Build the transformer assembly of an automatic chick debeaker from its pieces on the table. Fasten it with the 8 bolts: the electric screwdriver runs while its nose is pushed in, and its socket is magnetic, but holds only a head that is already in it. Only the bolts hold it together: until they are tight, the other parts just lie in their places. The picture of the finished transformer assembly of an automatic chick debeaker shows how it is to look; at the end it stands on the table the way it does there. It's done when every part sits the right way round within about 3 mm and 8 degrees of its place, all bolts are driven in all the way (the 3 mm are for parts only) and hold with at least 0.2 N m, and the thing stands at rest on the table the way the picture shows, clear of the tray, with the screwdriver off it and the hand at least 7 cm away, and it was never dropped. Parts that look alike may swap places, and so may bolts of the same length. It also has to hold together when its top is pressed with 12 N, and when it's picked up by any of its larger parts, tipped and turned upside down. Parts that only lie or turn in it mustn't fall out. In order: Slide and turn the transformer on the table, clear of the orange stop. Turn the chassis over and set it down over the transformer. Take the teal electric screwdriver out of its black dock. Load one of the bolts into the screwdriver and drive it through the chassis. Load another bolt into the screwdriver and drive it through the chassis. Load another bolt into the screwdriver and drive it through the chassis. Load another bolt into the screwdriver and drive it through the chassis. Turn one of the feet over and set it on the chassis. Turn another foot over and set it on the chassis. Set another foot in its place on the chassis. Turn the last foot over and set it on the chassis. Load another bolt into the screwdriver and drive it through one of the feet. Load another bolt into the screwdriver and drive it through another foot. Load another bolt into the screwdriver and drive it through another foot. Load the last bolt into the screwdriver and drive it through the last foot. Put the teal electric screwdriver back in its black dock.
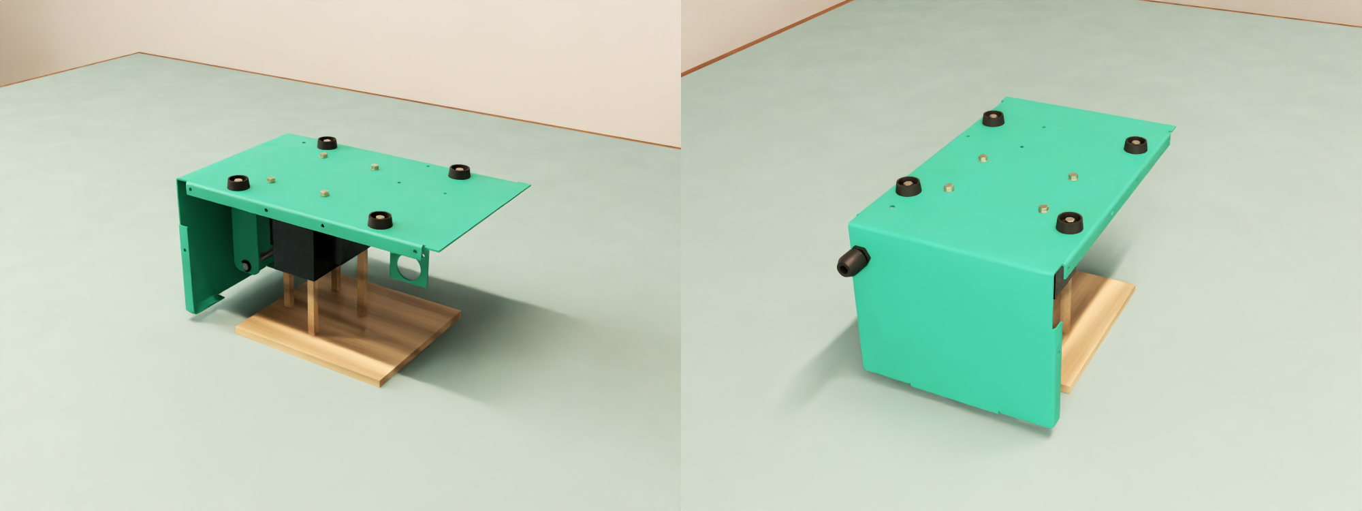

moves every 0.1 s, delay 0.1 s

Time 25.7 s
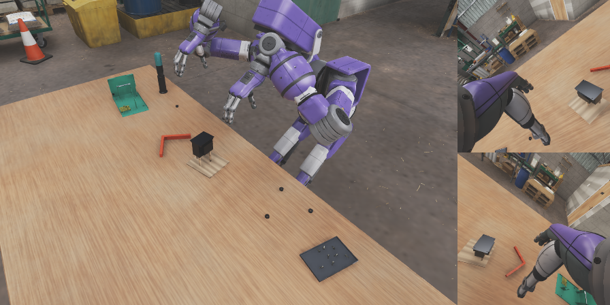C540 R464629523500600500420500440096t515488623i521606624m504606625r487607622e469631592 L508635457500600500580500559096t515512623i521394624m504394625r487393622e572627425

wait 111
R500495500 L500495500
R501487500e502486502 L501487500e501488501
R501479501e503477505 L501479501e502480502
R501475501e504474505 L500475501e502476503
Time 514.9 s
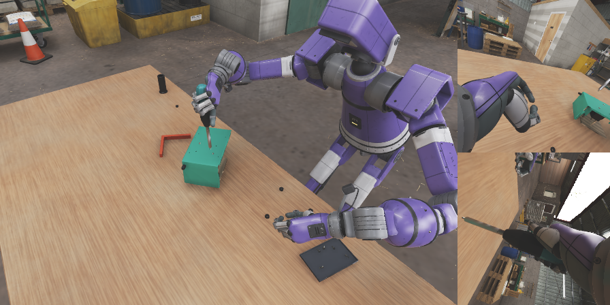C540 R468624440417538459541491409000t565596578i521536586m504531577r489523557e513641544 L538669374460561569587502549001t517465607i519441608m507457574r490460566e649657372

R489519524502485503500 L537506477487502492500
R490527524502486503500i500499491 L537507476487501492500
R492527520501489502500 L535507477487501493500
R493523516501491502500 L534507478486502493500
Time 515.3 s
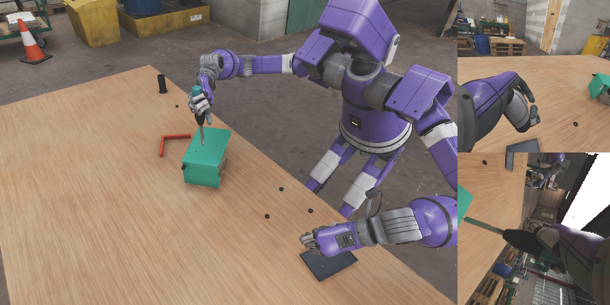C540 R465633450427535442561497421000t565596578i521536586m504531577r489523557e518640556 L554672363470577556588501547001t517465607i519441608m507457574r490460566e661648370

R495515510 L535508478486502492500
R498505504501498500500 L534508480488501492500
L531507482489501493500
R501500500 L525506485491501495500
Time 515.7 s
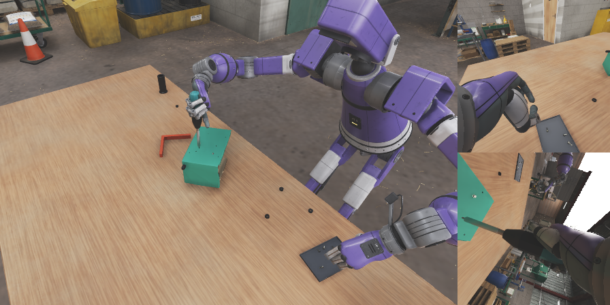C540 R463639455431533435568499427000t565596578i521536585m504531577r489523557e520643558 L570676352480590539589501545001t517465607i519441608m507457574r490460566e671639371

L517503490494500496500
hold
R500499500
hold
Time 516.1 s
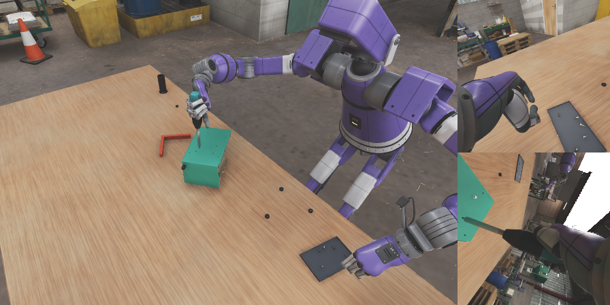C540 R463639455431533436568499427000t565596578i521536585m504531577r489523557e520643558 L577678348485594531590500545001t517465607i519441608m507457574r490460566e675634372

hold
hold
R501499500501500500500
hold
R500499501501500499500
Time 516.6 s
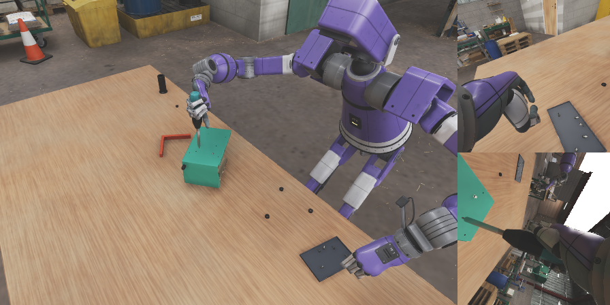C540 R463639454431533436568499427000t565596578i521536585m504531577r489523557e520643558 L577678348485594531589500545001t517465607i519441608m507457574r490460566e675634372

hold
hold
hold
hold
hold
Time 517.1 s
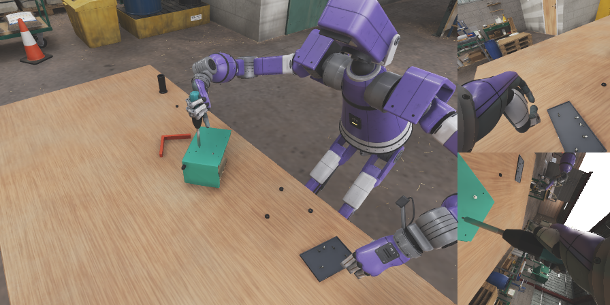C540 R463639455431534436568499427000t565596578i521536585m504531577r489523557e520643558 L577678348485594531589500545001t517465607i519441608m507457574r490460566e675634372

hold
hold
hold
hold
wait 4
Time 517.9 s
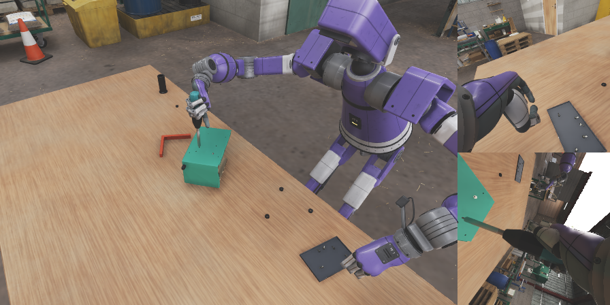C540 R463639455431534436568499427000t565596578i521536585m504531577r489523557e520643558 L577678348485594531589500545001t517465607i519441608m507457574r490460566e675634372

hold
hold
hold
hold
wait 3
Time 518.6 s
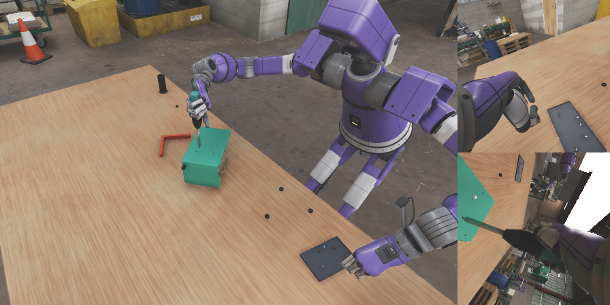C540 R463639455431534436568499427000t565596578i521536585m504531577r489523557e520643558 L577678348485594531589500545001t517465607i519441608m507457574r490460566e675634372

hold
hold
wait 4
R499500499
R497501498501500500500
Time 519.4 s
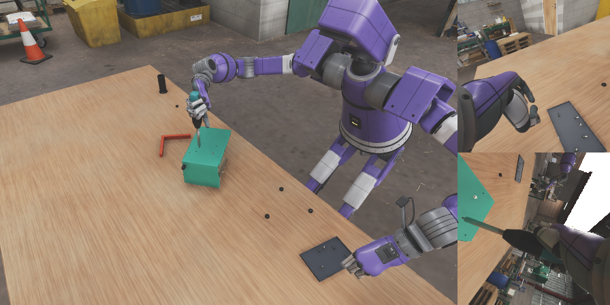C540 R463639455431534436568499427000t565596578i521536585m504531577r489523557e520643558 L577678348485594531589500545001t517465607i519441608m507457574r490460566e675634372

R494502497
R494502496501500500500
R495502496
R497502498
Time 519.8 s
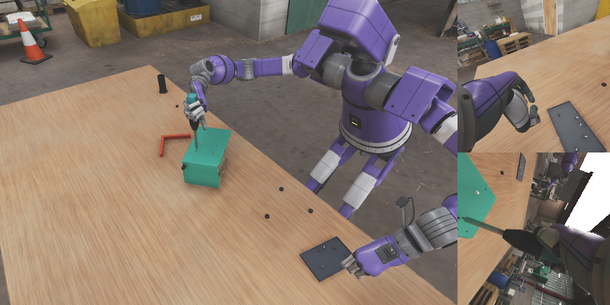C540 R460640453431534436568500427000t565596578i521536585m504531577r489523557e519644555 L577678348485594531589500545001t517465607i519441608m507457574r490460566e675634372

R500502500
R500501501
R500500500
R500500500
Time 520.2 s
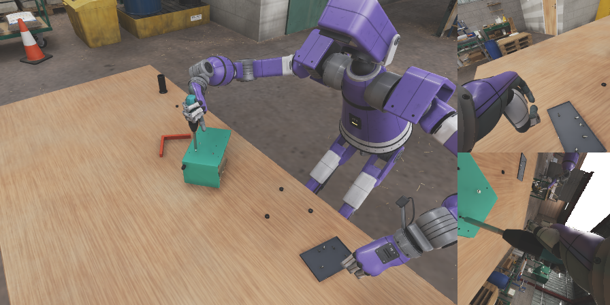C540 R459641453431534436568500427000t565596578i521536585m504531577r489523557e518645554 L577678348485594531589500545001t517465607i519441608m507457574r490460566e675634372

hold
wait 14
R501500500
hold
R501501501
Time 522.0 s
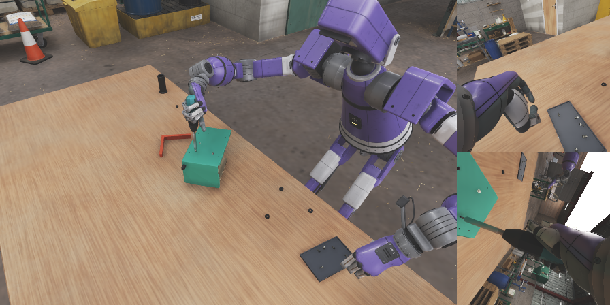C540 R459642453431534436568500427000t565596578i521536585m504531577r489523557e518645554 L577678348485594531589500545001t517465607i519441608m507457574r490460566e675634372

hold
R501500500
R501500500
R500501500
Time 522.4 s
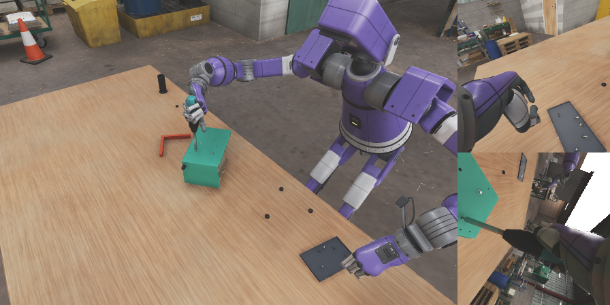C540 R460642453431534436568500427000t565596578i521536585m504531577r489523557e519645555 L577678348485594531589500545001t517465607i519441608m507457574r490460566e675634372

R500501500
hold
hold
hold
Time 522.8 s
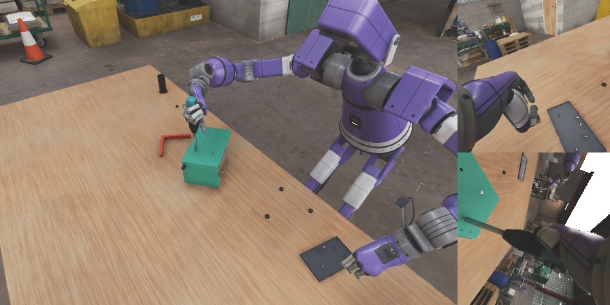C540 R460643453431534436568500427000t565596578i521536585m504531577r489523557e519645555 L577678348485594531589500545001t517465607i519441608m507457574r490460566e675634372

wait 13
R500500501
R500501501
R500502500
R501502500
R500501501e500497503
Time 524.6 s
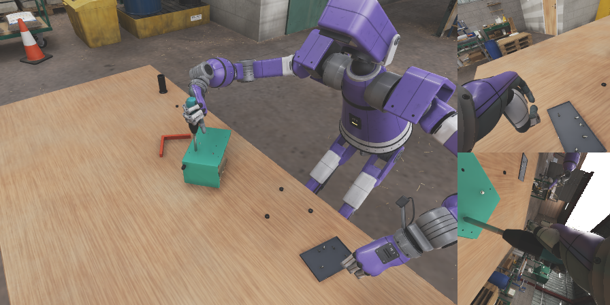C540 R460644453431534436568500427000t565596578i521536585m504531577r489523557e519646555 L577678348485594531589500545001t517465607i519441608m507457574r490460566e675634372

R499501502
R498501503
R498501503 L500500500
hold
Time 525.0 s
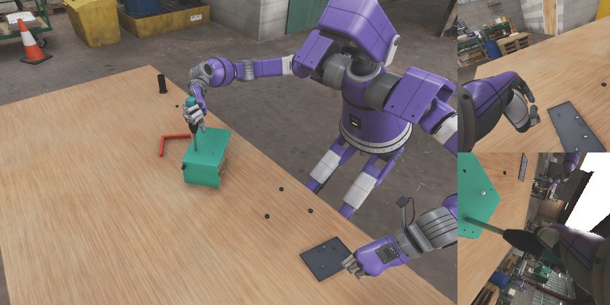C540 R459644453431534436568500427000t564597578i521536585m504531577r488523557e519645555 L577678348485594531589500545001t517465607i519441608m507457574r490460566e675635372

R500500500
R501500498
R503500496
R503500496i501499491
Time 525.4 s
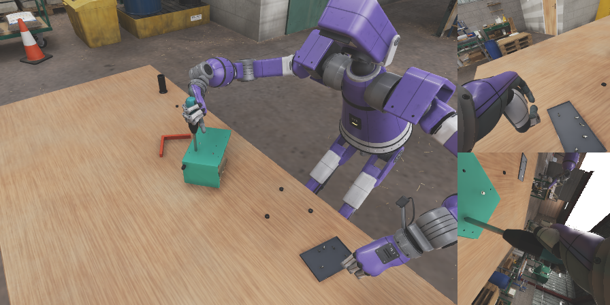C540 R459644453431535436568500427000t564596578i521536585m504531577r488523557e519645555 L577678348485594531589500545001t517465607i519441608m507457574r490460566e675635372

R502500497
R502500498
R501500500
R500500502
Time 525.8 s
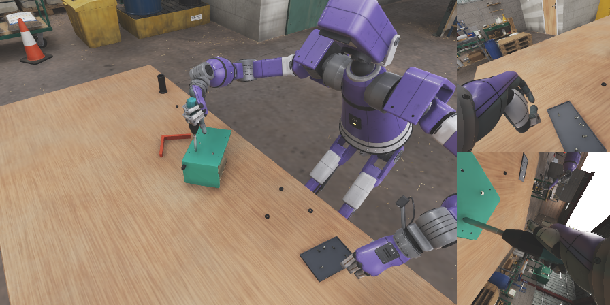C540 R460644452431535436568501427000t565596578i521536585m504531577r488523557e519645555 L577678348485594531589500545001t517465607i519441608m507457574r490460566e675635372

R500500505
R501500505
hold
hold
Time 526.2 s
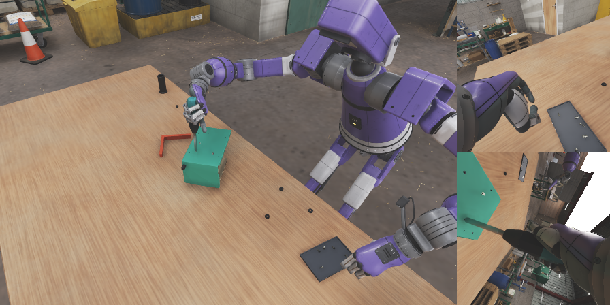C540 R460644453431534436568500427000t564596578i521536585m504531577r488523556e519645556 L577678348485594531589500545001t517465607i519441608m507457574r490460566e675635372

hold
R500501499
R499501498
hold
hold
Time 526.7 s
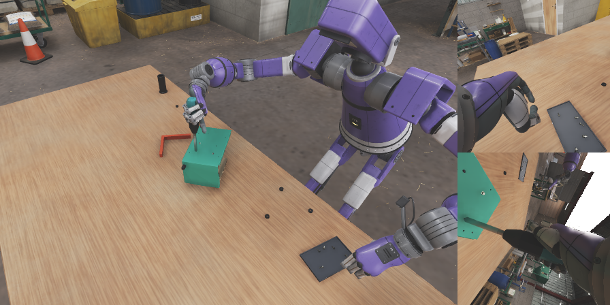C540 R460644453431534436568500427000t564596578i521536585m504531577r488523556e519645555 L577678348485594531589500545001t517465607i519441608m507457574r490460566e675635372

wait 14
R500501500
R500502500
R500503500
R500503500
R500503500
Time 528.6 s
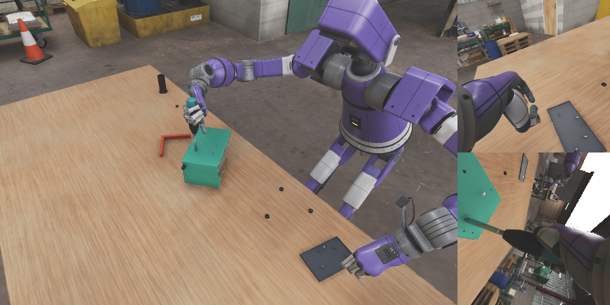C540 R460644453431534436568500427000t564596578i521536585m504531577r488523556e519645555 L577678348485594531589500545001t517465607i519441608m507457574r490460566e675635372

R500504500
hold
hold
hold
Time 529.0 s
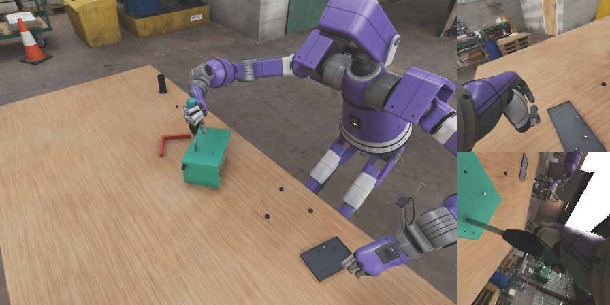C540 R460645453431535436568500427000t564596578i521536585m504531577r488523556e519645555 L577678348485594531589500545001t517465607i519441608m507457574r490460566e675635372

hold
R500503500
hold
hold
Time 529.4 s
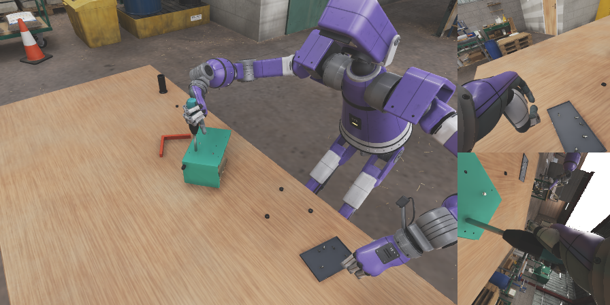C540 R460645453431535436568501427000t564596578i521536585m504531577r488523556e519645555 L577678348485594531589500545001t517465607i519441608m507457574r490460566e675635372

R500503501
hold
hold
hold
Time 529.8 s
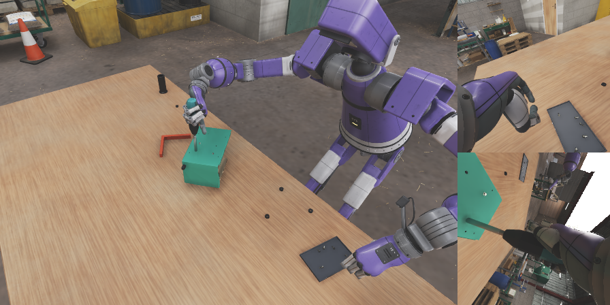C540 R460645453431535436568500427000t564596578i521536585m504531577r488523556e519645555 L577678348485594531589500545001t517465607i519441608m507457574r490460566e675635372

hold
hold
hold
hold
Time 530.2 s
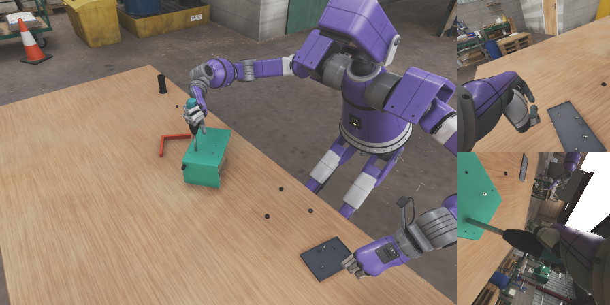C540 R460645453431534436568500427000t564596578i521536585m504531577r488523556e519646555 L577678348485594531589500545001t517465607i519441608m507457574r490460566e675635372

hold
hold
hold
hold
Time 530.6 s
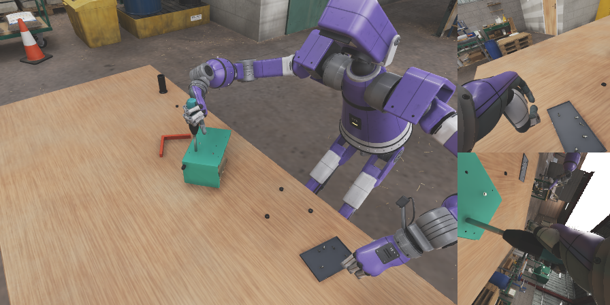C540 R460645453431534436568500427000t564596578i521536585m504531577r488523556e519646555 L577678348485594531589500545001t517465607i519441608m507457574r490460566e675635372

hold
R500502500
hold
hold
